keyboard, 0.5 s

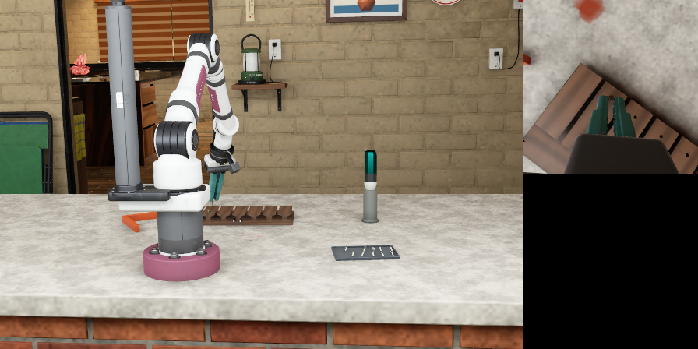R -151 429 1990, -20 91 37, 89 1 45, 6. Camera 487, 0 18 98, 100 2 0

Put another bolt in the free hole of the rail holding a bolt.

> d1 f5 x6
